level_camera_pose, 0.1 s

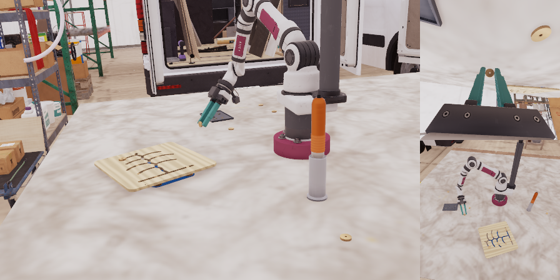R -52 412 1483, -57 74 -37, 55 0 -83, 21. Camera 443, -2 31 95, 100 6 0
R487603621443574463555500417021

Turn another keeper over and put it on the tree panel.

R486600613450580467555500417016
